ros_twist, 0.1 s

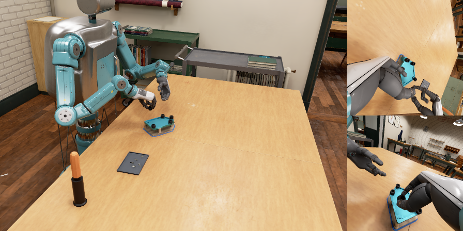R 425 -98 124, 7 44 -89, 98 12 13, 8, tips 15 30 124, 16 60 125, 7 45 63. L 451 10 154, 0 -100 0, -42 0 91, 25, tips 15 -19 124, 15 -74 125, 6 -43 74. Base. Camera 869 -1420 783, -21 87 -45, 97 26 4

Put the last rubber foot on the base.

right_twist: {linear: {x: -0.016, y: -0.030, z: -0.026}, angular: {x: -0.62, y: 0.10, z: -0.13}}
right_gripper: {position: 0.000}
right_thumb: {thumb_x: 0.000, thumb_y: 0.000, thumb_z: 0.000}
right_index: {index_x: 0.000, index_y: 0.000, index_z: 0.000}
right_middle: {middle_x: 0.000, middle_y: 0.000, middle_z: 0.000}
left_twist: {linear: {x: 0.000, y: 0.000, z: 0.000}, angular: {x: 0.00, y: 0.00, z: 0.00}}
left_gripper: {position: 0.025}
left_thumb: {thumb_x: 0.000, thumb_y: 0.000, thumb_z: 0.000}
left_index: {index_x: 0.000, index_y: 0.000, index_z: 0.000}
left_middle: {middle_x: 0.000, middle_y: 0.000, middle_z: 0.000}
cmd_vel: {linear: {x: 0.000, y: 0.000}, angular: {z: 0.00}}
